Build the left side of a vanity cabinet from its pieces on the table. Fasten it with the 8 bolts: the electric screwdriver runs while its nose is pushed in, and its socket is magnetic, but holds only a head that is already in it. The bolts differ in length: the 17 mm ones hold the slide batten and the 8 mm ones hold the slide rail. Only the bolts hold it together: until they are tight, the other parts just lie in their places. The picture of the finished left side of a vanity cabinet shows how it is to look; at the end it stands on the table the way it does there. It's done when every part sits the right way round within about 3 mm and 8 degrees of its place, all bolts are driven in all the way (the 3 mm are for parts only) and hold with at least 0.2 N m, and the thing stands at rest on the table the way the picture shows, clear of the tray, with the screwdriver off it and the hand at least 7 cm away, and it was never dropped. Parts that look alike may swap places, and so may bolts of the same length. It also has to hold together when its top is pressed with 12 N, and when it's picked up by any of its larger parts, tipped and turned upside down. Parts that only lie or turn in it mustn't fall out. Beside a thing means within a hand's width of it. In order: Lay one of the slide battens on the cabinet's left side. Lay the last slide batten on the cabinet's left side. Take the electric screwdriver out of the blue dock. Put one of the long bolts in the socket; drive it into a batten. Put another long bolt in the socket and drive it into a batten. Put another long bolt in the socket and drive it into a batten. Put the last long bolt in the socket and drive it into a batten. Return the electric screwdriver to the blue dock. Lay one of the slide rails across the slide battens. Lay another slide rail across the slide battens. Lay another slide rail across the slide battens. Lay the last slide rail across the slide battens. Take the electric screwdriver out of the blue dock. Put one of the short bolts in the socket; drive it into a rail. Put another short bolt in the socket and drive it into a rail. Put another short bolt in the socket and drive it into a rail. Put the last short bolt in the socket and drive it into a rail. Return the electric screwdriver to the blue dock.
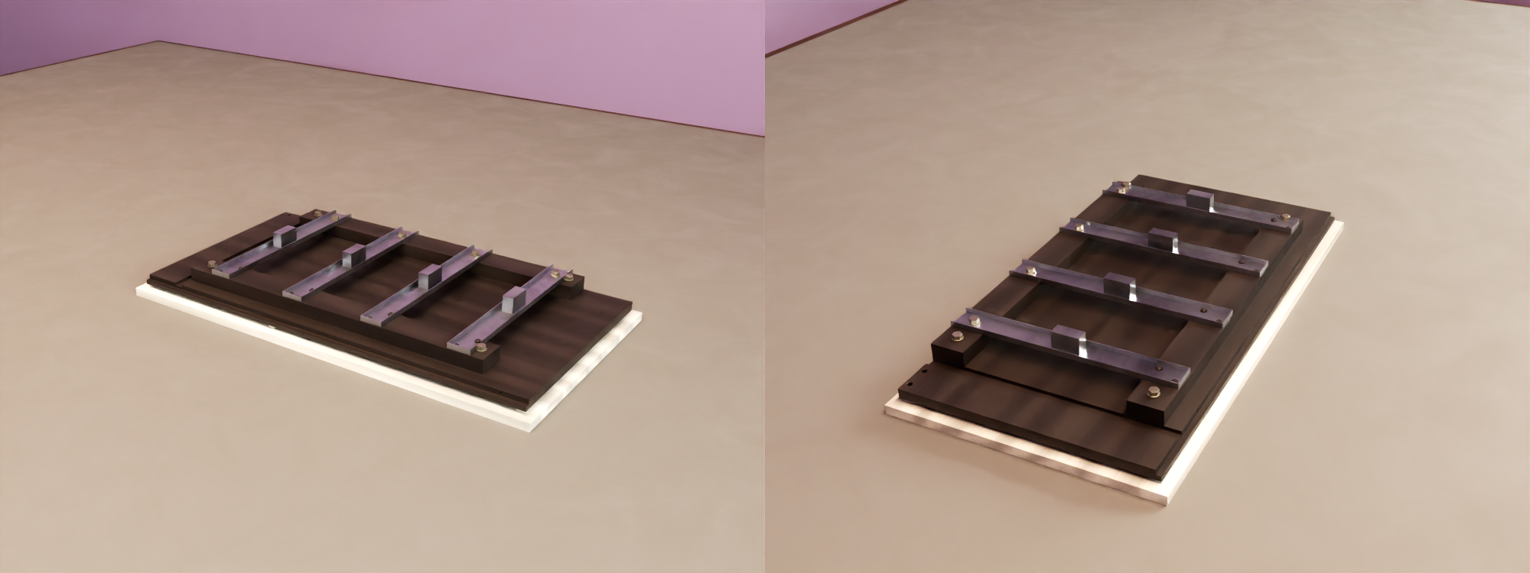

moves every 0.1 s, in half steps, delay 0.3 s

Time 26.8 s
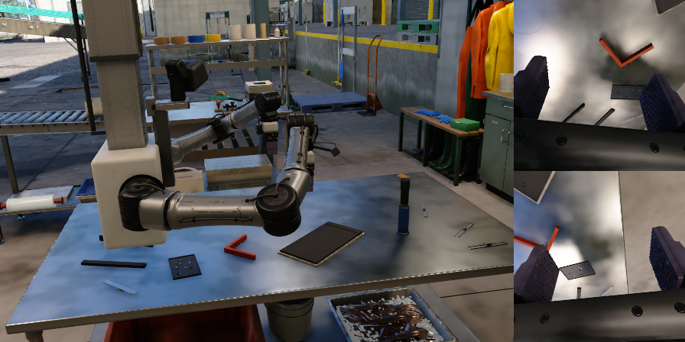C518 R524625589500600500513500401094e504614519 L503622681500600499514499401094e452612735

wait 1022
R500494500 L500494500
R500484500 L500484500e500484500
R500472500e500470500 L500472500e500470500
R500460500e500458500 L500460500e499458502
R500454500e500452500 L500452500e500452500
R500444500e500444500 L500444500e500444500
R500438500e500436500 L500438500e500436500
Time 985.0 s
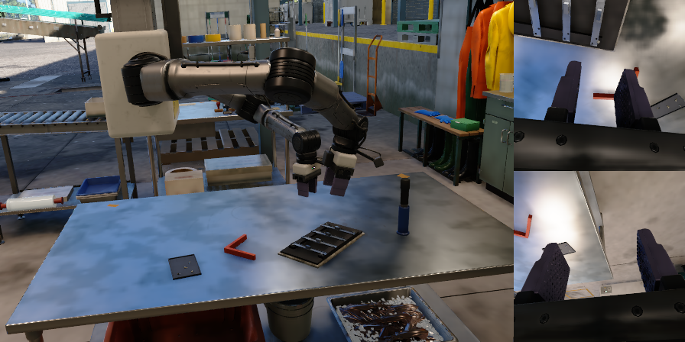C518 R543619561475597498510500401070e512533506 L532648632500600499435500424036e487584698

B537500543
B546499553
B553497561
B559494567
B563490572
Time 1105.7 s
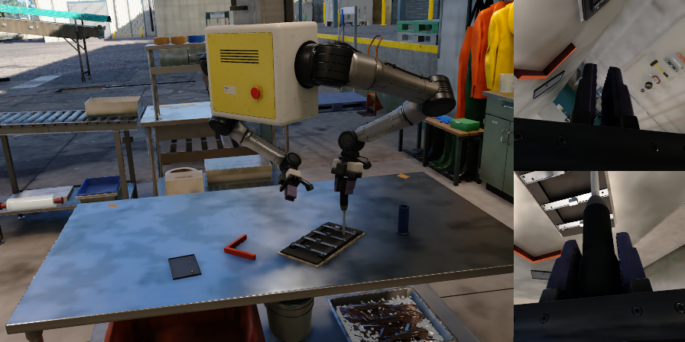C518 R565654646482597481572500430035e629567613 L520672685494551414540422452010e458601730

R500498500 L471510481512520472500
L467510480512522472500e477492505
L466510477513522475500
L465510479513522475500
L464512477513524475500
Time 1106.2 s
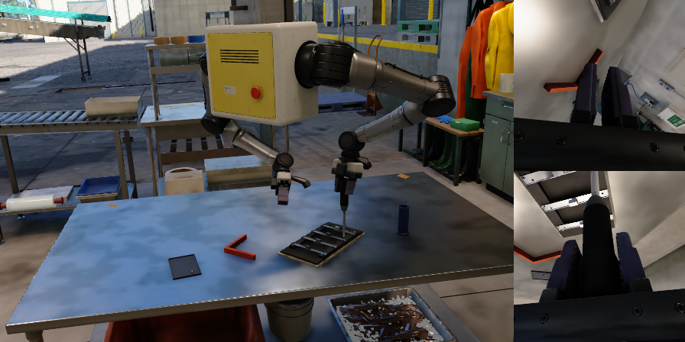C518 R566655646482597481572500430035e629567613 L512675679495562422508422438010e449599730

L462514474513524475500
L461512473512524477500
L459512473512526477500
L456512474514526477500
L455512471514526479500
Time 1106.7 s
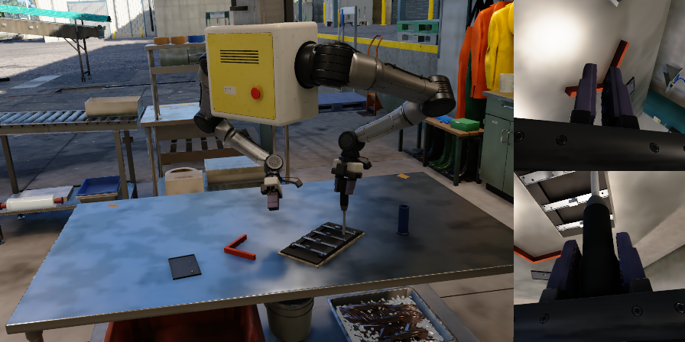C518 R565655646482597481572500430035e629567613 L502678673495573431475432431010e443598730

L456512470514528479500
L456514470514528479500
L454514469513528481500
L450514468512530483500
L450514468512530483500
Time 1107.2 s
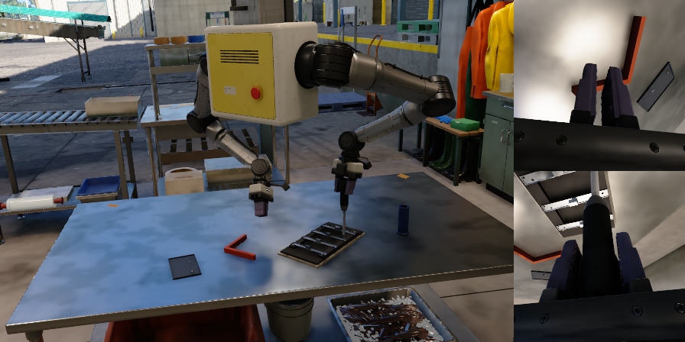C518 R565655646482597481572500430035e629567613 L490681665495582443445450433010e436597728

L448516467512530483500
L447514464514530484500
L446514462514530484500
L444516461514530486500
L441516462513532488500
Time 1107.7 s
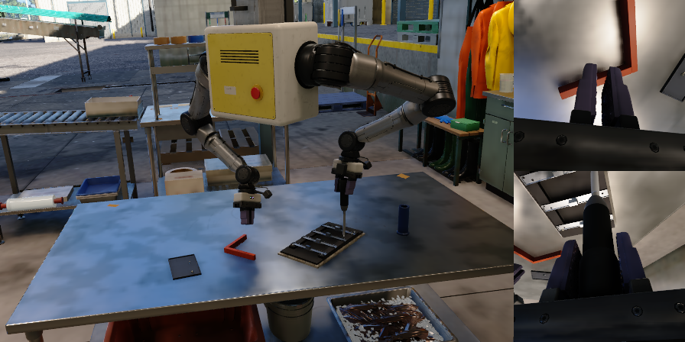C518 R566655646482597481572500430035e629567613 L476685656495589454421469448010e430599724

L441514462515532488500e481512474
L440514460515532488500
L436516459514532490500
L434518458514532490500
L434518458514534490500
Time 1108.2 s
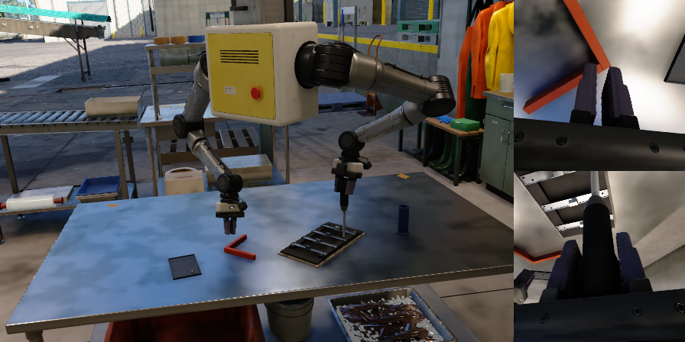C518 R565655646482597481572500430035e629567613 L461690646496595468405486471010e423602717

L435518456513534492500
L433518455515532495500
L432516453515532495500
L434516453514532496500e492520455
L442514461511528498500
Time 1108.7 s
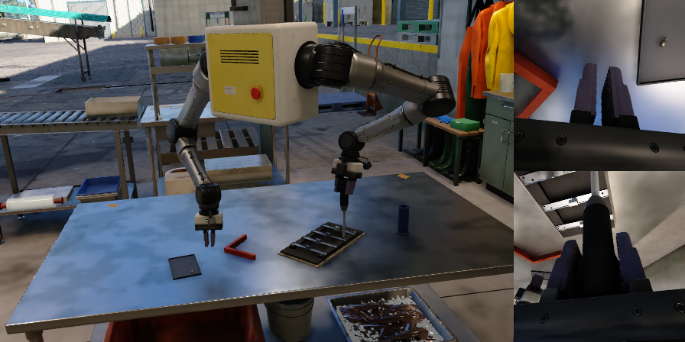C518 R565655646482597481572500430035e629567613 L443694634497598482400497502010e417606706

L459510473508520496500
L474506483505512498500
L487504493
hold
L502500501
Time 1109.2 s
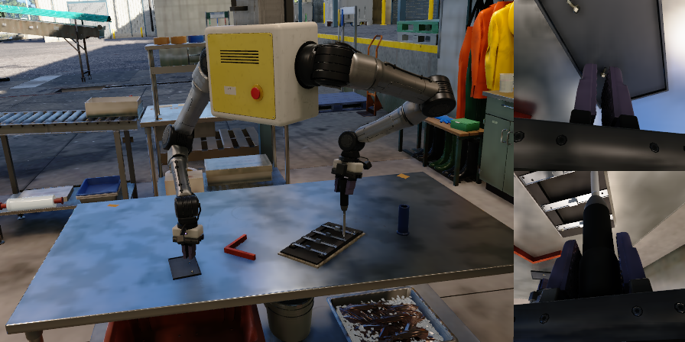C518 R566655646482597481572500430035e629567613 L426699623497600494404499528010e415610695

hold
hold
hold
hold
hold
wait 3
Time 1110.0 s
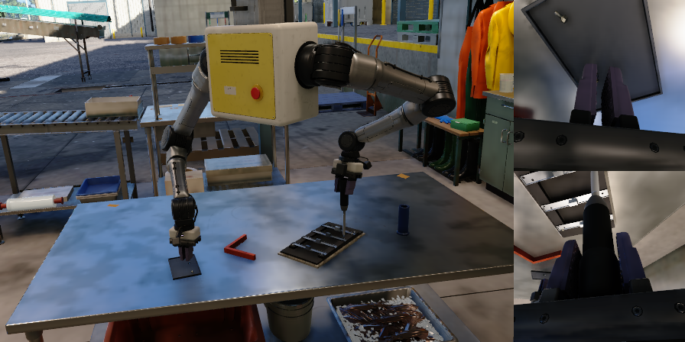C518 R565655646482597481572500430035e629567613 L425699622498600495404499530010e414611693

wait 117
R500500500
R499504497
R497506497
R496508494
R498510495
R499508497
R500506500e498500506
R500504500
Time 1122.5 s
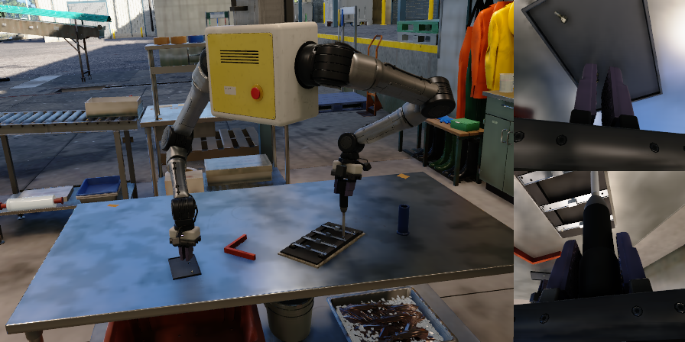C518 R565656646482597481572500430035e629568613 L425699622497600495404499530010e414611693

R500504500
R500504500
R500504500
R502504501
hold
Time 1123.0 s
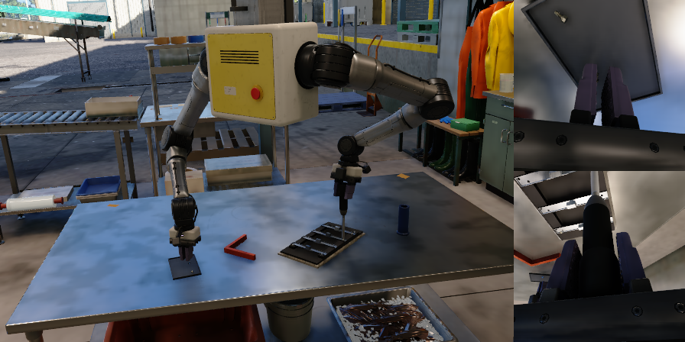C518 R565658645482597481572500430035e628569614 L425699622498600495404499530010e414611694

hold
hold
hold
hold
hold
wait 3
